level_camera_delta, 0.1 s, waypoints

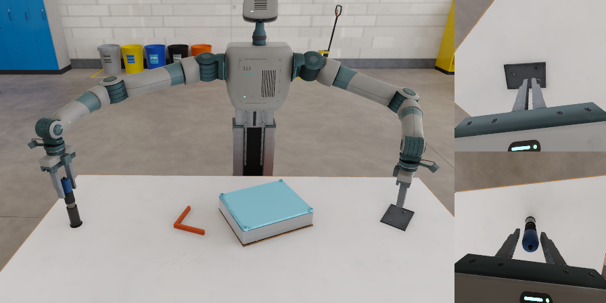R -622 730 1097, 2 100 0, 27 0 96, 56. L 687 809 1113, 7 100 3, -57 6 -82, 9. Base. Camera 896, 0 46 89, 100 1 0

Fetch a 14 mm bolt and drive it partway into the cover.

R500521501500500500500 L492507496499460495501 B499501501
